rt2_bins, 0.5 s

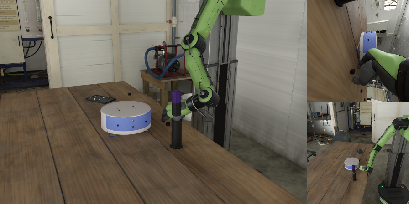R 83 -526 25, -72 20 -66, -33 -94 7, 17, tips 15 25 124, 15 70 126, 6 44 74, -10 40 66. Base. Camera 1013 -1339 508, -75 59 -31, 62 79 -1

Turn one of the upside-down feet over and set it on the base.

0 129 127 119 146 137 118 209 128 128 128 128 128 128 128 128 128 128 128 128 128 128 128
